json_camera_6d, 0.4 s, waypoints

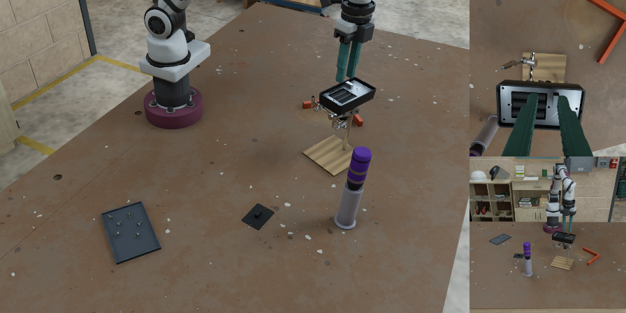R 258 -191 1037, 0 76 65, 81 -39 44, 24. Camera 767, 1 -75 -66
{"arm": {"position": [0.258, -0.191, 1.037], "rotation": [-0.589, -0.526, 0.613, 0.808, -0.387, 0.445], "gripper": 0.024}}

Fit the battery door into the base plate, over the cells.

{"arm": {"position": [0.103, -0.152, 1.029], "rotation": [-0.154, -0.648, 0.746, 0.988, -0.096, 0.121], "gripper": 0.024}}
